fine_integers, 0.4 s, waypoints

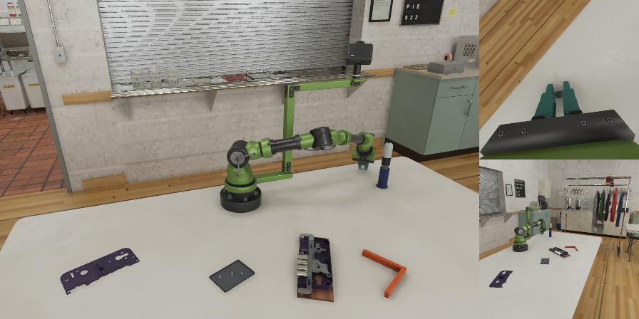R -83 642 28, -43 39 -82, 67 74 0, 18. Camera 1160 -344 725, -88 26 -40, 29 96 -2
-8261,64245,2768,-9206,-23800,-2935,1815

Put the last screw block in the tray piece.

52,52677,6612,-9301,-24050,-2767,1233
